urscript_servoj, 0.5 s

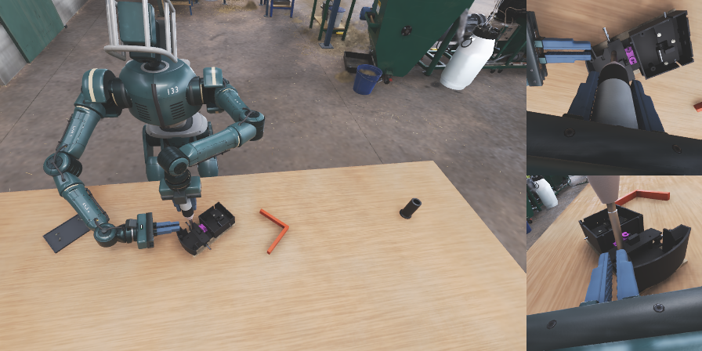R joints 68 21 -86 58 -22 59 -99, 533 45 65, -15 97 -21, 99 15 0, 7. L joints 98 22 -86 76 -85 99 -127, 531 99 178, 0 0 -100, 1 100 0, 37. Torso joints 283. Base. Camera 1007 230 863, -64 15 -75, 16 99 6
servoj([1.1800, 0.3604, -1.4923, 1.0040, -0.3782, 1.0351, -1.7340]) # right
rq_move(238) # right
servoj([1.7051, 0.3882, -1.4970, 1.3198, -1.4793, 1.7198, -2.2086]) # left
rq_move(170) # left
set_torso([0.283])
set_base([0.000, 0.000, 0.0000])

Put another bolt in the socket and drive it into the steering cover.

servoj([1.1805, 0.3600, -1.4943, 1.0013, -0.3795, 1.0384, -1.7322]) # right
rq_move(235) # right
servoj([1.6856, 0.3878, -1.4789, 1.3228, -1.4996, 1.7272, -2.2062]) # left
rq_move(255) # left
